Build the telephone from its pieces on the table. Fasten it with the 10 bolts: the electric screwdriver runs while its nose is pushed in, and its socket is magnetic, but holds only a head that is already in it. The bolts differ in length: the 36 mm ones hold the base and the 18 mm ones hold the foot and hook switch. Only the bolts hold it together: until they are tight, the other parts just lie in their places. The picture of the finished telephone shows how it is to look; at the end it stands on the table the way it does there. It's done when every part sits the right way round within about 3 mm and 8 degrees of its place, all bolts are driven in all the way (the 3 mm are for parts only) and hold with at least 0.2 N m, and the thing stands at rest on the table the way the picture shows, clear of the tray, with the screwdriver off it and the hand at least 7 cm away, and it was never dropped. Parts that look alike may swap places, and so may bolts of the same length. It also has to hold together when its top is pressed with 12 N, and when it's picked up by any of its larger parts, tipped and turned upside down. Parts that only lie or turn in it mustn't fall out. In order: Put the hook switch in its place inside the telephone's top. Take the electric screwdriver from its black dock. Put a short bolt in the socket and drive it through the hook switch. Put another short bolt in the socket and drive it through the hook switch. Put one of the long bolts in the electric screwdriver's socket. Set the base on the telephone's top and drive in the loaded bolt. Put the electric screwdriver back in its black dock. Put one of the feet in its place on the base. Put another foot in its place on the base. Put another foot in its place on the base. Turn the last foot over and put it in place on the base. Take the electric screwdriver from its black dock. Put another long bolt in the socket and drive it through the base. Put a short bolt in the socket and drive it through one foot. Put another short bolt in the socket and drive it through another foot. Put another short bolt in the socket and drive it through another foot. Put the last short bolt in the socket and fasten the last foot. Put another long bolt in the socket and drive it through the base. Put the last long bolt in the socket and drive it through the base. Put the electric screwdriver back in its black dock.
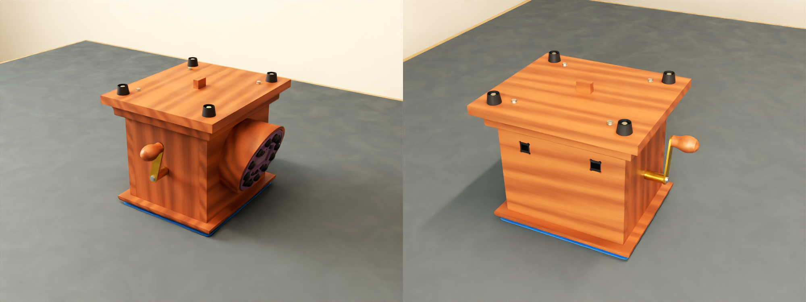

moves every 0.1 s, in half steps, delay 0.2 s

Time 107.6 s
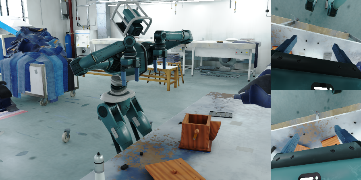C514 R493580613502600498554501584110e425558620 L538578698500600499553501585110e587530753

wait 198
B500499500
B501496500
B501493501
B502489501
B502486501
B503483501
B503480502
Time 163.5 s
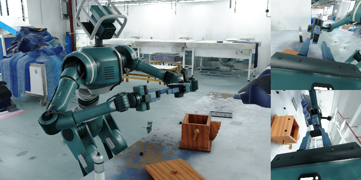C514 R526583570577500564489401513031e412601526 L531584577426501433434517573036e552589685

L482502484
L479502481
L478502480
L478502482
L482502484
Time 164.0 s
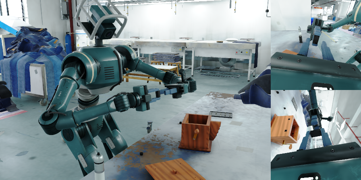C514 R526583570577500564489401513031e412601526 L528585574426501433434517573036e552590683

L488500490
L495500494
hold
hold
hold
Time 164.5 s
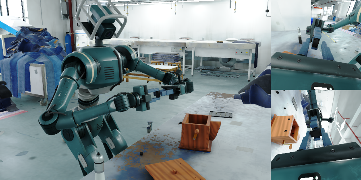C514 R526583570577500564489401513031e412601526 L524585571426501433434517573036e551591680

hold
L500500500500500500495
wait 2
L500500500500500500495
hold
L500500500500500500495
hold
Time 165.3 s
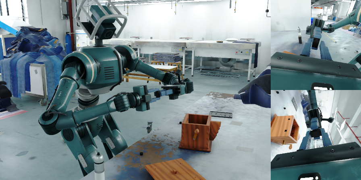C514 R526583570577500564489401513031e412601526 L524585571426501433434517573026e551591680

L500500500500500500495
hold
R500500500 L500500500500500500495
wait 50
R500500500500500500518
hold
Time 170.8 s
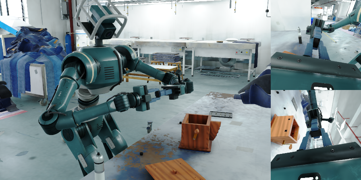C514 R526583570576500564489401513031e412601526 L524585571426501433434517573017e551591680

hold
hold
hold
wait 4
R496500496 L503500503
R488500490e487508510 L505500506
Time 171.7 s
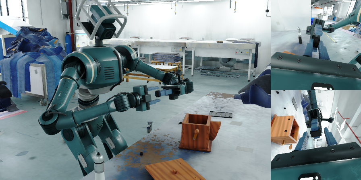C514 R526583570576500564489401513049e412601526 L524585571426501433434517573017e551591680

R474500478e474512516 L512500510497500497500
R463500466501500501500e465514522 L519500515495500491500
R464502462508496506500e471516522 L526500516489502477500
R470502465514492512500e485520519 L529500516483502464500
R484504474525488521500e508522514 L528500512476502451500
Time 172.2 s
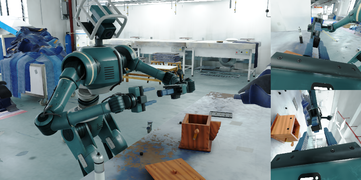C514 R520583565576500564490401512049e407603528 L527585573426502433435522572017e551590681

R499508484535484528500 L527502508472502441500
R519508496544478535500 L527500505469504433500
R534510504551474543500 L528502504467504430500
R542510510557472546500 L528500504465504428500e511474514
R543508514558472547500 L528500504465504428500
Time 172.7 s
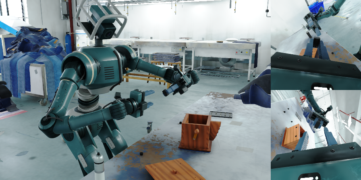C514 R519585560566497575514403483049e410607531 L535585575431523431460567563017e554585683

R542508513557472546500 L528498504467504430500
R542508510554472545500 L530496502467504433500
R541508508551474543500 L527496502472502441500
R541504508551474543500 L521498502476502451500
R538502511548476540500 L514498500483500467500
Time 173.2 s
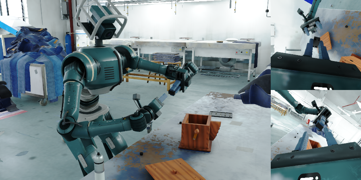C514 R531588563550480584559436450049e428610531 L543585576448539424514592538017e556580688

R536500512543480537500 L510498499491500481500
R532498514532486528500 L504498499496500490500
R526496514523490519500
R518498513514494512500
R510498510
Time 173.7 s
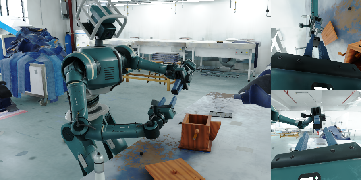C514 R540589566544463582582479447049e441613535 L546584576457541419535590527017e556580691

R503498506
hold
hold
hold
hold
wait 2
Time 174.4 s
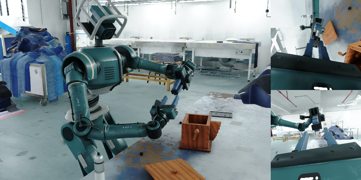C514 R542589568544461581583484447049e443614537 L546585576457541419535590528017e556580691

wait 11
R500498500
R503496506
R507492510
R511488520
R513486523
R512486524
R512488522501500499500
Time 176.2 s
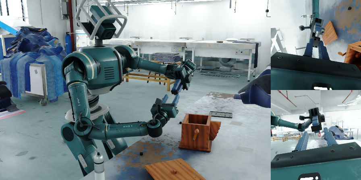C514 R543587570544461581583484447049e444614537 L546584576457541419535590528017e556580691

R509490519
R510494513
R505496509
hold
hold
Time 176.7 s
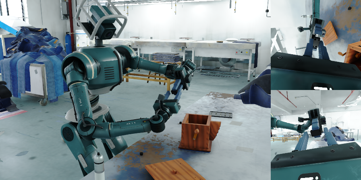C514 R546584576543460581583483447049e447614539 L546584576457541419535590528017e556580691

hold
hold
R500500497500500500495
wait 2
R500500500500500500495
hold
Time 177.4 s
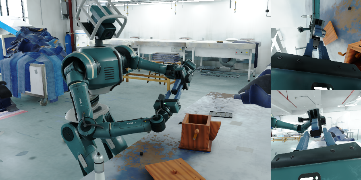C514 R546584576543460581583484447044e447614539 L546584576457541419535590528017e556580691

R499500501500500500495
hold
R500500500500500500495
hold
R500500500500500500495
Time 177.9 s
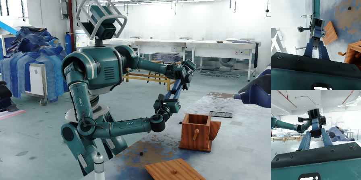C514 R546584576543460581583484447031e447614539 L546585576457541420535590528017e556580691

Re500492494
hold
hold
hold
hold
hold
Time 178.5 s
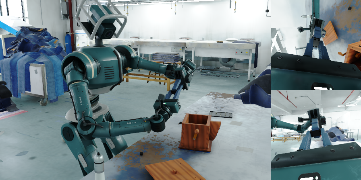C514 R546584576543460581583484447031e447613538 L546585576457541419535590528017e556579691

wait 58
L500500500500500500518
hold
hold
hold
hold
hold
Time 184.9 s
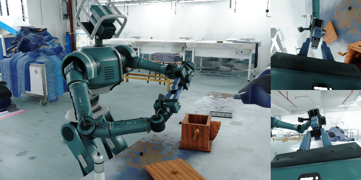C514 R546584576543460581583484447031e447613538 L546585576457541419535590528035e556579691

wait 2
L500500503
R499502499 L504498507
R497504494 L508494514
R496508490496498501500 L516486529
R495512489491498503500 L520480544503500500500
R499516490480496508500 L527478557510496496500
R504520496468492513500 L526482563519494493500e504458548
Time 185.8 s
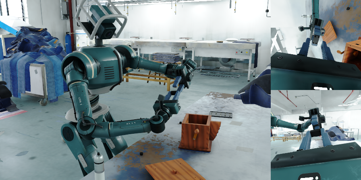C514 R545585575543462582584483448031e447613537 L548583580457541419535590528035e556579694

R511522506453488520500 L525494567530488488500
R519526515440486524500 L522504573543482484500
R523524519431484526500 L516514573554476482500
R525524518427484528500 L513520570560470482500
R525524515427484525500 L513522570561466483500
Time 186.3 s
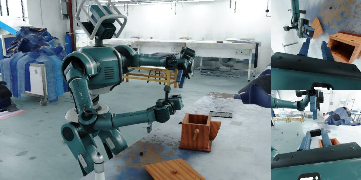C514 R548591576537503593591479464031e451601529 L555580598471565430538575554035e557568705

R524524513430482519500 L512520574563462488500
R524522511430478516500 L506518574560456493500
R524518508429476512500 L504518568551452499500
R524516508425472508500 L504518568544446503500
R522516509425468505500 L504516571539440504500
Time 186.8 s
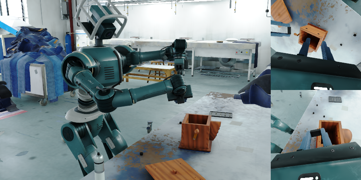C514 R554596579516564575598483493031e469578527 L557585617497595469518531593035e557553706

R524514508429464501500 L501514571530436505500e494482517
R527512508435458498500 L498512565520432506500
R529510508445450494500 L500512564513430505500
R531508509454444492500 L501512559507430504500
R531508509465436489500 L500510552504436504500
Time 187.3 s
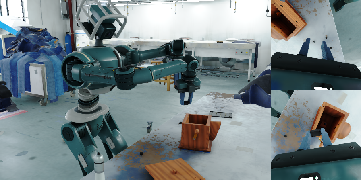C514 R561599581498597524594493534031e489559542 L557589635502600496462504592035e556548709

R531506515476430489500 L500508544503446503500
R531510515486430491500 L501506530501462501500
R531512518492432494500 L501504518500476500500
R525522515494442497500 L501504510500488500500
R519530512499456499500
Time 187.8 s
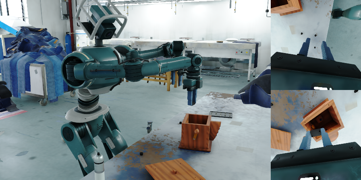C514 R570601585501600499558500581031e498554557 L556591647500600499424501565035e553549719

R511538506500472500500 L500500500
R506540503500484500500
R503532503500492500500
R501522501
R500512500
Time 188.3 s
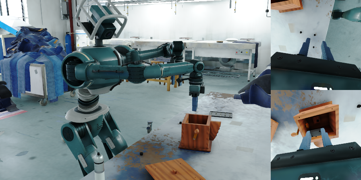C514 R573610587502600498531501595031e501557564 L556591647500600500422501562035e552549720

hold
R500500500
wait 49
R500502500
R497514500
R497532500
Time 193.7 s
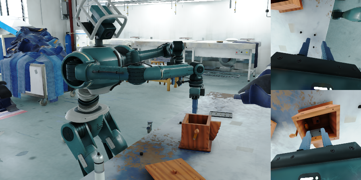C514 R573612588502600498531501595031e501559564 L556591647500600500422501562035e552549720

R497552500
R497566500
R497574500
R500578500
R500584500
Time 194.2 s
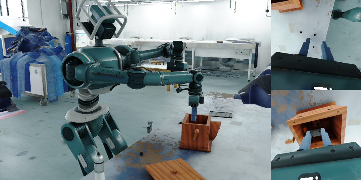C514 R572624587502600498531501595031e500564564 L556591647500600500422501562035e552549720

R501582499
R501568499
R503548500
R501532501
R500522503
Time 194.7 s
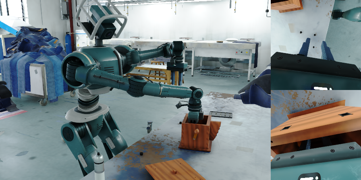C514 R573644587502600498531501595031e500574568 L556591647500600500422501562035e552549720

R500514500
R500510500
hold
hold
hold
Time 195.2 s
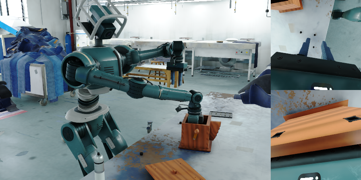C514 R573647588502600499530501595031e500577571 L556591647501600499422501562035e552549720

hold
hold
hold
R501506499
R504504499
hold
R507502499
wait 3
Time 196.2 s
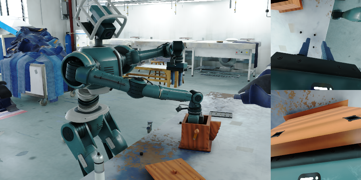C514 R573647588501600499530501595031e500577572 L556591647501600500422501562035e552549720

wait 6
R504502499500500497514
R504502499500500497509
R500502500
hold
hold
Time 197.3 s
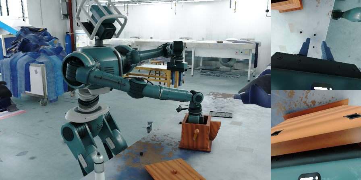C514 R573648588502600499530501595040e501577572 L557591647500600500422501562035e552549720

R500498500
R500496500
R500488500
R500476500
R499458499
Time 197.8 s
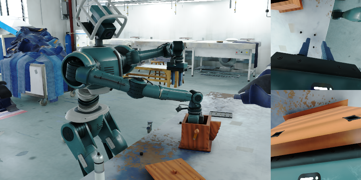C514 R573647588502600499530501595040e500577571 L556591647500600500422501562035e552549720

R499442499
R499426499
R499412496
R499404496500500500500
R499400496
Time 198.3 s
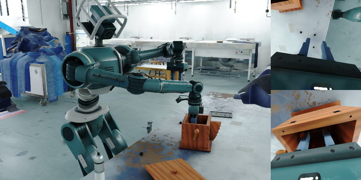C514 R573633587503600498530501595040e500570566 L556591647500600500422501562035e552549720

R499402499
R497402500
R499404501
R500406500
R501424501
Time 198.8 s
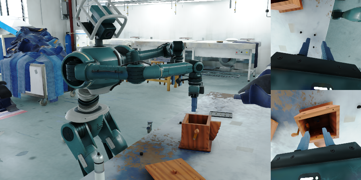C514 R572607587503600498531501595040e500557562 L556591647500600500422501562035e552549720

R503446503
R501470504
R501488501
hold
hold
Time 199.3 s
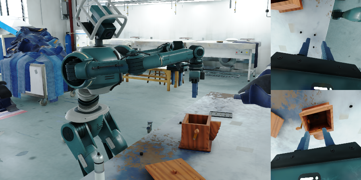C514 R572592588503600499530501595040e500548565 L556591647500600500422501562035e552549720

hold
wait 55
R497498497500502500520
R490498490500506500500
R482498478500512500500
R471500464500520500500
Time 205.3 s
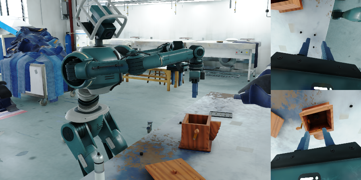C514 R572592587503600498531501595040e500548565 L556591647500600500422501562035e552549720

R461498446500528500500
R447496429500536500500
R437494419500542500500
R433492415501544501500
R436490415501544501500
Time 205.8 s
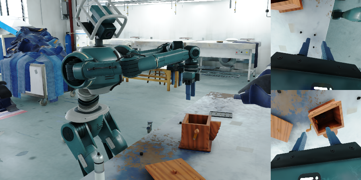C514 R564591576503600498550501587060e493548549 L556591647500600499422501562035e552549720

R440492419501544501500
R441494423500544500500
R439494420499544501500
R437494419500544503500
R439494418501542501500
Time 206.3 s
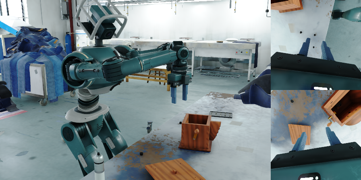C514 R547589554502600497580500560060e476549529 L556591647500600499422501562035e552549720

R439496418500542500500
R436496415500544500500
R433496415500544500500
R430496412499546501500
R433496417499544501500
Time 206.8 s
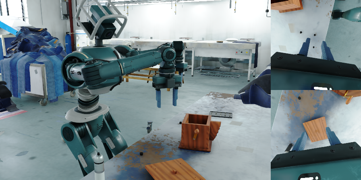C514 R531588532501600497597500524060e458550518 L556591647500600499422501562035e552549720

R437498422501542501500
R440496422501542501500
R439494418500544500500
R437492416500546500500
R432494413499546501500e446496496
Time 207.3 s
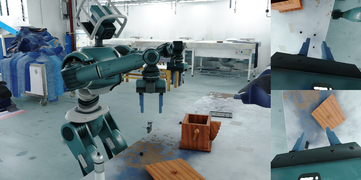C514 R513587510499600498599501484060e440551512 L556591647500600499422501562035e552549720

R432496413499544501500
R436496417500544500500
R437498419500544500500
R437496416499544501500
R436494417499544501500
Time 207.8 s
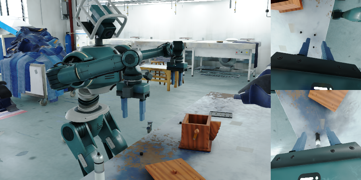C514 R496585487498600498584501446060e427551511 L556591647500600499422501562035e552549720

R437492419500542500500
R440496425500540500500
R443500425499540501500
R451510433497536500500
R462522448497528500500
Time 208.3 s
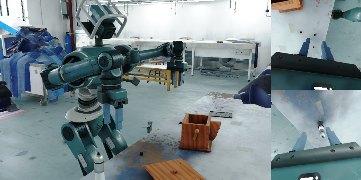C514 R479584466497600500557501418060e423551511 L556591647500600499422501562035e552549720

R474530464499518501500
R488534481500510500500
R496532493
R499522499
R500512500
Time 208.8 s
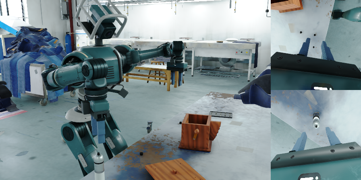C514 R470590454497600500538501407060e423552511 L556591647500600500422501562035e552549720

R501506501
hold
hold
hold
hold
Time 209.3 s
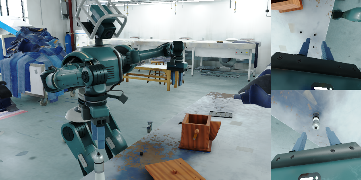C514 R469593454497600500537501407060e422554511 L556591647500600500422501562035e552549720

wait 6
R500506500
R499518499
R499534499
R499548501
R499560501
R500570500
R500574497
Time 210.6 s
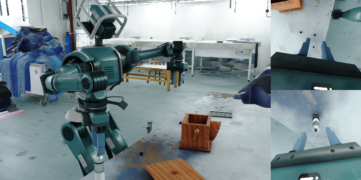C514 R469600454497600499537501407060e421556511 L556591647500600500422501562035e552549720

R499570499
R499558499
R499542499
R500528500
R499520501
